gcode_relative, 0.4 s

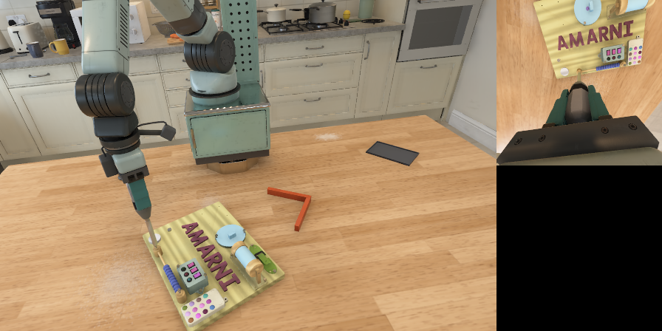R 416 -215 189, 0 0 -100, 91 42 0, 34. Camera 945 -31 575, -84 8 -54, 13 99 -7

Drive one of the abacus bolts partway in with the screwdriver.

G91 G1 X-0.6 Y0.7 Z-1.9 A0.0 B0.0 C0.0 S0.5
